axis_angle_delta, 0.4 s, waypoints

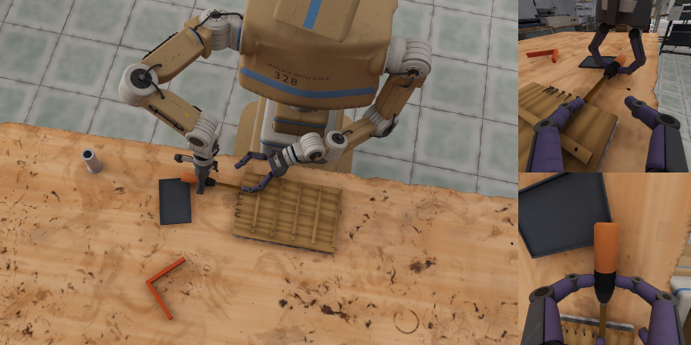R 379 -266 22, 13 -2 -99, -99 3 -13, 23, tips 0 -20 130, 0 20 130. L 346 -152 33, 42 -84 -35, -89 -45 -1, 61, tips 0 38 146, 0 -39 147. Base. Camera 995 -35 1742, -37 -4 -93, -16 99 2

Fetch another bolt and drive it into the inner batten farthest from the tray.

right position: 0.0 -0.2 0.2; rotation: -0.85 -0.06 0.52 0.3; gripper: 0.8; thumb: 0.0 1.1 -0.7; index: 0.0 -1.8 -1.0
left position: -0.1 0.0 -0.3; rotation: 0.00 0.81 0.59 0.7; gripper: 5.8; thumb: 0.0 0.0 0.0; index: 0.0 0.2 0.0
base: 0.0 0.1 0.0
